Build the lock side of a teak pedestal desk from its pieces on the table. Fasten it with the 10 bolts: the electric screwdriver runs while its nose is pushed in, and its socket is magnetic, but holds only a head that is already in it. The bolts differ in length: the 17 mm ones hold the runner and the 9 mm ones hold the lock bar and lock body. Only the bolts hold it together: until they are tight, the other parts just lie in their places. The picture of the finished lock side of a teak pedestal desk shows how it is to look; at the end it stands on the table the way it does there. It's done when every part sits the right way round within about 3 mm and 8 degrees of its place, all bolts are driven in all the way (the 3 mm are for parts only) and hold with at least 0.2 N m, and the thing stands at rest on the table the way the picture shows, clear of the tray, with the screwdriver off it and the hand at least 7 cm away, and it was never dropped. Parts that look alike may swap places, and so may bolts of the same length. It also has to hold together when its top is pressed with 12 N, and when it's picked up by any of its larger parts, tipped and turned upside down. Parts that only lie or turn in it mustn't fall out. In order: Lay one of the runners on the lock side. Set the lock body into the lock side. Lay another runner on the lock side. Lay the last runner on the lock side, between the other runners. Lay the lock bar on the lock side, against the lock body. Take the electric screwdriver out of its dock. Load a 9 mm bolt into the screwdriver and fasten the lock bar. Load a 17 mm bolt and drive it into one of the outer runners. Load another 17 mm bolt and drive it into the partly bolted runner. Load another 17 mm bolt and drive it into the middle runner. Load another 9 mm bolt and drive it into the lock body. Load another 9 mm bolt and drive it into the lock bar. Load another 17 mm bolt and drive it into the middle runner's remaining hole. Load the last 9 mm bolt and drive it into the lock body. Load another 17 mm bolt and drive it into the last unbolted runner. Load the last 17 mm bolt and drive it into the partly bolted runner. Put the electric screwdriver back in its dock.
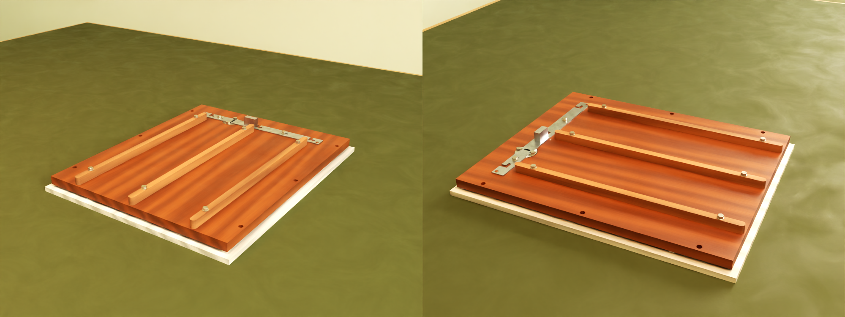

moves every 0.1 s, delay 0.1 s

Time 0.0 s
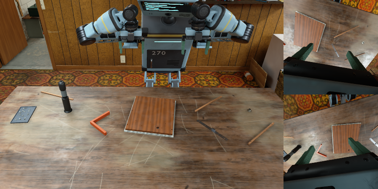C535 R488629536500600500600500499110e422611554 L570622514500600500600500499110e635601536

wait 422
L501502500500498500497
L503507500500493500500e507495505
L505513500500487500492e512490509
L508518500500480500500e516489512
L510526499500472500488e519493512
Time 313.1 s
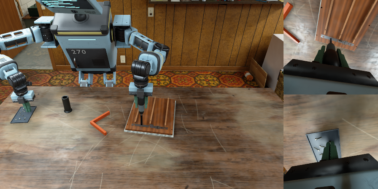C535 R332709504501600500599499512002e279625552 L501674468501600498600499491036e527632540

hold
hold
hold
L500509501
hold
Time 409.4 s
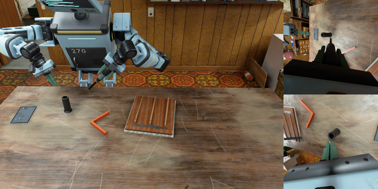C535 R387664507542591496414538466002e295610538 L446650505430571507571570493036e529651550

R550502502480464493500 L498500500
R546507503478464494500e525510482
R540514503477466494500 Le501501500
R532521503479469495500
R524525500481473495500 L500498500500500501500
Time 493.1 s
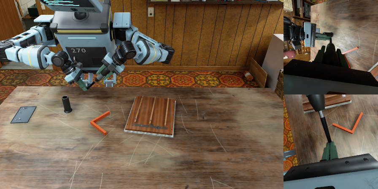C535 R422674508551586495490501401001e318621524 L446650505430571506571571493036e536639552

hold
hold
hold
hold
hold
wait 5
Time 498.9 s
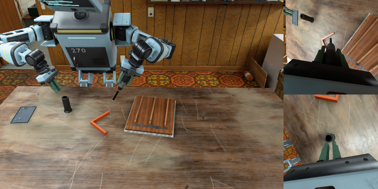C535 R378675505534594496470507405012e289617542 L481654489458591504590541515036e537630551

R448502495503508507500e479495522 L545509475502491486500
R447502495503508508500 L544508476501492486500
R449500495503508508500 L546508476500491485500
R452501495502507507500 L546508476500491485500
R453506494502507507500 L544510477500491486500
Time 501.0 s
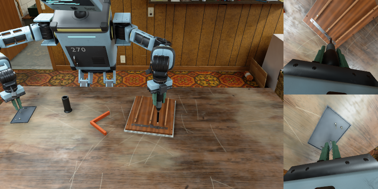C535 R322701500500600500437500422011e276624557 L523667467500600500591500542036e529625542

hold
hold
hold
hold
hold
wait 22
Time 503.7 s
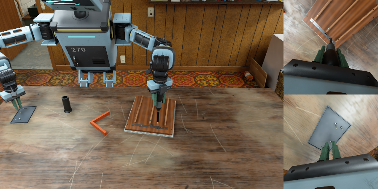C535 R322701500500600500437500422011e276624557 L523667467500600500591500542036e529625542

hold
hold
hold
hold
hold
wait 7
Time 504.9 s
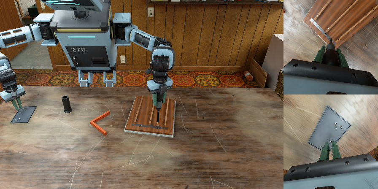C535 R322701500500600500437500422011e276624557 L523667467500600500591500542036e529625542

hold
hold
hold
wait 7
R500502500 L500500500
R500504500 L500501500
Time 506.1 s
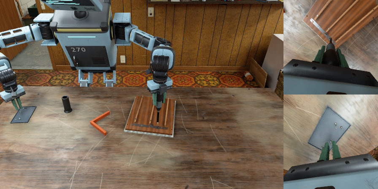C535 R322701499500600500437500422011e276624557 L523667467500600500591500542036e529625542

R501506500 L500502500
R501506500 L500501500
R500506501 L501501500
R499505501 L500501500
R499505500 L500501500
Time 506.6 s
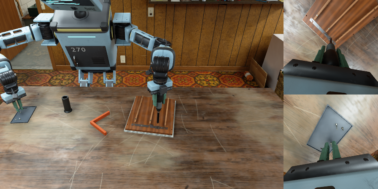C535 R323704500500600500437500422011e276625557 L523668467500600500591500542036e529626542

R500506500 L500501500
R500506500
R500506500 L500501501
R500506500 L500501501
R500505500 L500502500
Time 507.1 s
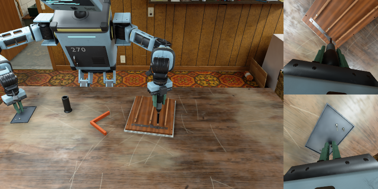C535 R323707499500600500437500423011e277627556 L523669467500600500591500542036e529626543

R500505500 L500502499
R500505500 L500503500
R500504500 L500504501
L500504501
L500503500
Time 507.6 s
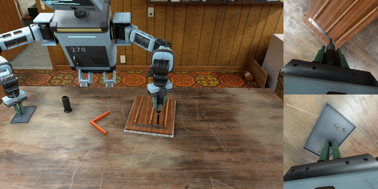C535 R322709499500600500437500422011e277627556 L523672467500600500591500542036e529627543

L500501499
L500500499
hold
L501499501
hold
L500499501
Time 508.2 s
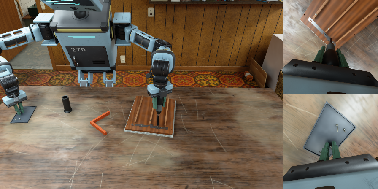C535 R322709499500600500437500422011e277627556 L524672467500600500591500542036e529627543

L499500501
L499500500
L499500499
L500500499
L501500500
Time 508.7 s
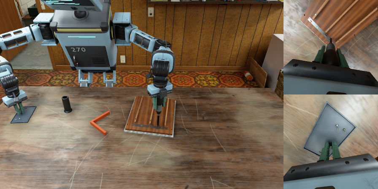C535 R323709499500600500437500422011e277627556 L523673467500600500591500542036e529628543

L502500501
hold
L499499501
hold
L499500500
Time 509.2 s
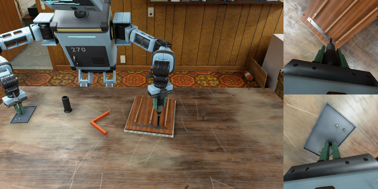C535 R323709499500600500437500422011e277627556 L524673467500600500591500542036e530628543

L500500499
hold
hold
hold
L499499500
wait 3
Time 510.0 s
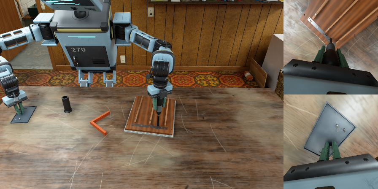C535 R323709499500600500437500422011e277627556 L523673467500600500591500542036e529628543

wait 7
R500501501500500500489
hold
hold
hold
hold
L500499500
hold
hold
hold
hold
hold
L500501500
L499504500
L499506500
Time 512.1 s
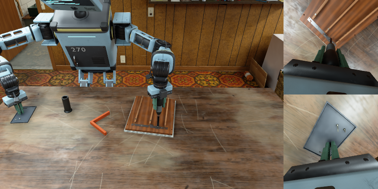C535 R323709500500600500437500422006e277627556 L523674467500600500591500542036e529628543

L499507500
L500506500500500500500
L500506500
L500507500
hold
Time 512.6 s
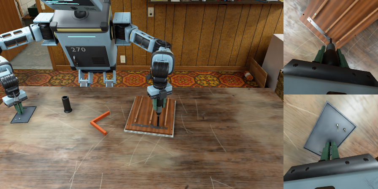C535 R323709500500600500437500422006e277627556 L523675467501600500591500542036e529628543

hold
L500507500
hold
R500501499 L500507500
hold
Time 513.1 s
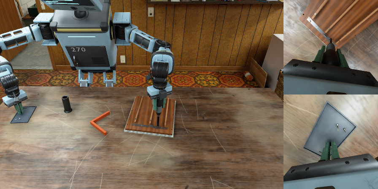C535 R323709500500600500437500422006e277627556 L523675467501600500591500542036e529629543

L500508500
hold
hold
hold
hold
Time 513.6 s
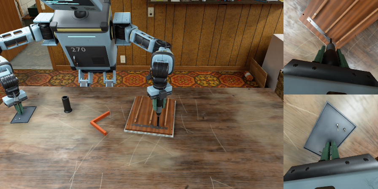C535 R323709500500600500437500422006e277627556 L523675467501600500591500542036e529629543

hold
hold
hold
hold
L500507500
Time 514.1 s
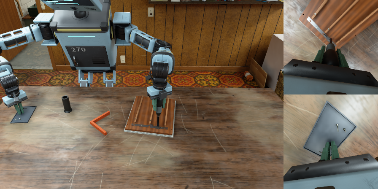C535 R323709500500600500437500422006e277627556 L523675467501600500591500542036e529629543

L500508500
hold
hold
hold
hold
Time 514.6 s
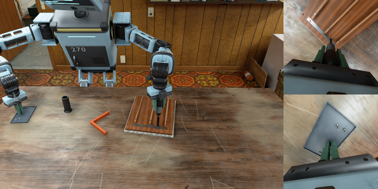C535 R322709500500600500437500422006e277627556 L523675467501600500591500542036e529629543

hold
hold
hold
hold
hold
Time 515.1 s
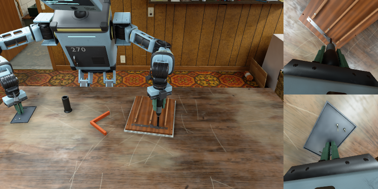C535 R322709500500600500437500422006e277627556 L523675467500600499591500542036e530629543

L500508499
hold
hold
hold
hold
L500507500
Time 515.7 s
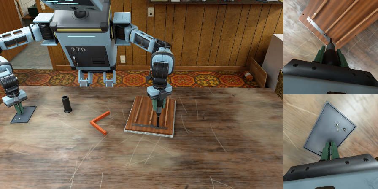C535 R322709500500600500437500422006e277627556 L523675467501600500591500542036e529629543

hold
L500508500
hold
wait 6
L500507500
hold
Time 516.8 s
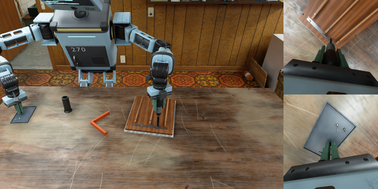C535 R322709500500600500437500422006e277627556 L523675467501600500591500542036e529629543

L500508500
hold
hold
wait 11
R501500499 L500507499
R501497499 L500505499
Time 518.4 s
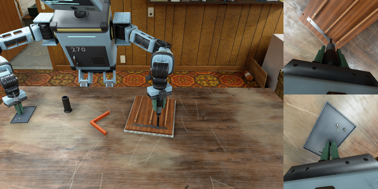C535 R322709500500600500437500422006e277627556 L523675467501600500591500542036e529629543

R502494499 L500502499
R507494499 L500500500
R512497499 L500500500
R510501499 L500501499
R505504500 L500501499
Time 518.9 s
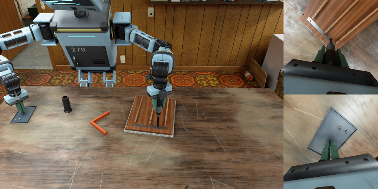C535 R326707499500600500437500422006e278627554 L523674467500600500591500542036e529628543

R502505500 L501501500
R500504500500500500514 L501500501
R500502500500500500506 L500499501
R500501500
L499498501
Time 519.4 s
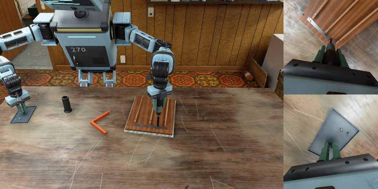C535 R327709499500600500437500423012e279628554 L523674467500600500591500542036e530628543

L499498500
R498500502 L499497499
R496500504 L500496499
R494500505
R493500505 L500495501
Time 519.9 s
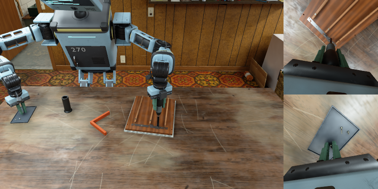C535 R325709501500600500437500423012e278628556 L523673467500600500591500542036e529628543

R493501505 L500498501
R495501504
R497501503
R499502501
hold
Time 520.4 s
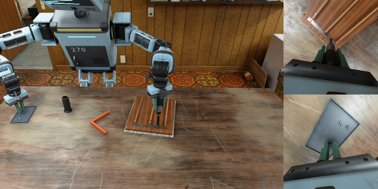C535 R323709502500600500437500423012e276628558 L523673467500600500591500542036e529628543

hold
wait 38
R501501500500500500488
hold
hold
R500501500
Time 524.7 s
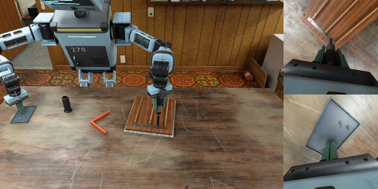C535 R323709502500600500437500423001e276628558 L523673467500600500591500542036e529628543

hold
hold
hold
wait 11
R500499500 L499496501
R500497500 L499493501
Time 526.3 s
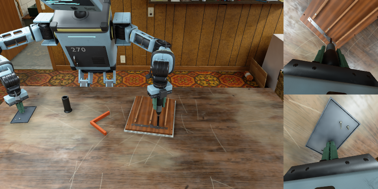C535 R323709502500600500437500422002e276628558 L523673467500600500591500542036e530628543

R501490499500499499500 L495489503500501502500
R503484499500499498500 L488486506500502504500
R507475501500498497500e497489503 L479483512500504506500
R511468502499496496500 L470482517501506509500
R515463501499495494500 L461484520501508512500
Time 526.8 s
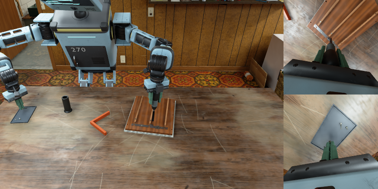C535 R326698502504600499440502420002e275623559 L514666472491600500593508536036e532627546

R518463501499494493500 L455487522500509514500
R525465500499493492500 L452488524500510515500
R532469501499492491500 L451487525500510515500
R540477502498492491500e506493490 L452487524499509515500
R546487504497492491500 L455487523499508514500
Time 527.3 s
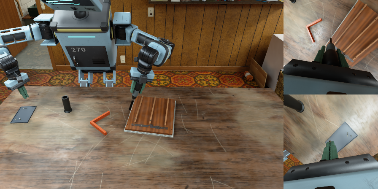C535 R342681503520598498452508413002e276619557 L489659484466594503592533519036e536630550

R549494505497492491500 L455487523499508515500
R551498504497492491500 L453487524498509515500
R554500504497492490500e517504479 L452487526497509516500
R555500504496493490500 L453486526497508516500
R555500504496493491500 L454488524497507515500
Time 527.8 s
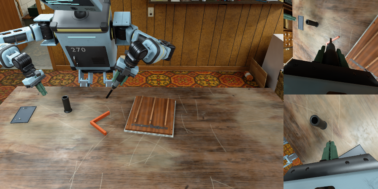C535 R370679505536593496467509406002e284621547 L464652497443582506582557504036e537635553

R555500504496492491500 L456492521496507513500
R553498503496493491500e524506478 L464495516497505511500
R550498503495494491500 L474497511498503508500
R551497503495494492500 L484500507499502505500
R552497503495493492500 L490502504
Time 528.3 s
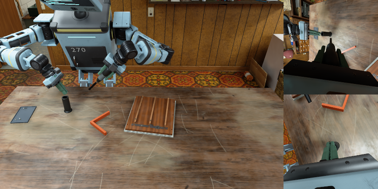C535 R402678508552585495482505402002e298625535 L446650505430571507571570494036e535640552

R548498502495494492500
R541498501496495492500e524506488 L499501500
R529499501497497494500
R517500501498498497500
R508501501499499499500 L500500500
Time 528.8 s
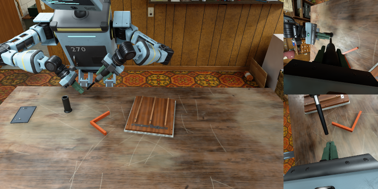C535 R418678508561579494489501401002e310629529 L446651505430571507571570494036e535640552

hold
hold
hold
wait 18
R502498500
R504497500
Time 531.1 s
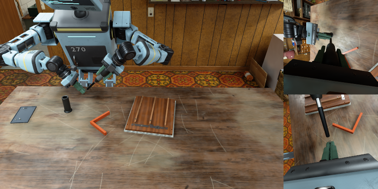C535 R420677508561579494490501401002e311629528 L445651505430571507571570494036e535640552

R505496500
R506496500
R504496500
R502497500
R502497500
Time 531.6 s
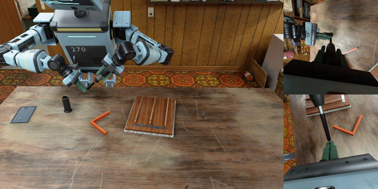C535 R422675508561579494490501401002e313628527 L446651505430571507571570494036e535640552

R502497500
R502497500
R503496501
R504495501499500499500
R505495501
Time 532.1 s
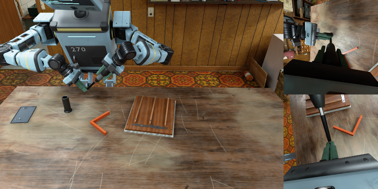C535 R422675508560580494489500401002e314627527 L446650505430571508571571494036e535640552

hold
R504496500
hold
hold
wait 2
R500499501
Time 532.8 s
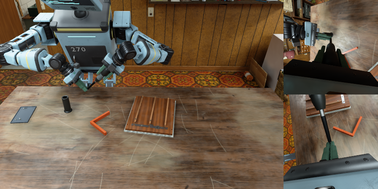C535 R423674508560580494489500401002e314627526 L446650505430571508571570494036e535640552

R499501501
R499501501
hold
hold
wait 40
R501500500500500500515
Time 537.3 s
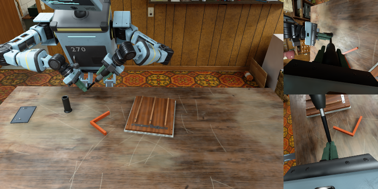C535 R422675509561579494490500401002e313628527 L446651505430571508571570494036e535640552

R501500500500500500505
hold
R498501501
R495501501 L501498500
R491502501500499500515 L505496499
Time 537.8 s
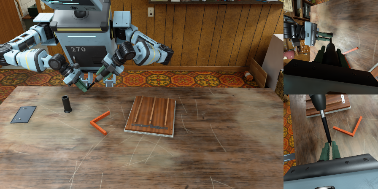C535 R422675509561579494490500401005e313628527 L445651505430571508571570494036e535640552

R485502500500499501508 L511494500500500499500
R477502498500500503500 L519494503499500497500
R469501496500499505500 L528496507499500494500
R461500492500499506500e477490511 L537500511499500490500
R454500489500499508500 L545504514499500487500e519484523
